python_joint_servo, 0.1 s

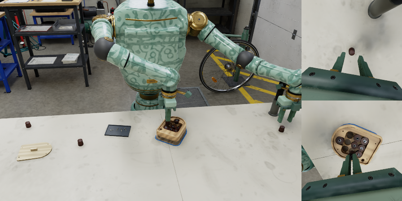R joints 101 1 -114 87 -109 78 -26, 439 41 80, 0 0 -100, 100 0 0, 7. L joints 49 47 -10 54 84 -121 21, 500 585 71, -1 0 -100, 0 100 0, 38. Torso joints 291. Camera 1355 -145 756, -84 10 -53, 11 99 0
right.servo_j([1.757, 0.013, -1.998, 1.526, -1.907, 1.356, -0.454])
right.gripper.move(0.007)
left.servo_j([0.857, 0.828, -0.169, 0.944, 1.461, -2.109, 0.370])
left.gripper.move(0.038)
torso.move(0.291)

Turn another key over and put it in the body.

right.servo_j([1.731, 0.003, -2.010, 1.504, -1.919, 1.338, -0.450])
right.gripper.move(0.004)
left.servo_j([0.852, 0.809, -0.181, 0.896, 1.405, -2.027, 0.309])
